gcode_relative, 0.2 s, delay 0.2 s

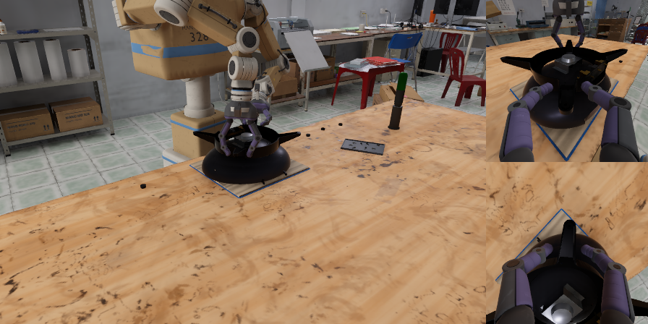R 464 -247 108, 11 -20 -97, -83 -56 2, 46, tips 0 -31 146, 0 31 147. L 332 -31 108, 54 -81 -22, -83 -56 2, 46, tips 0 32 146, 0 -31 147. Base. Camera 1138 -950 542, -61 66 -43, 73 68 0

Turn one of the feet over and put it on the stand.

T1 G91 G1 X0.2 Y-0.9 Z8.7 A0.0 B0.0 C0.0 S45.9
T2 G91 G1 X-0.2 Y0.0 Z8.9 A0.0 B0.0 C0.0 S46.3
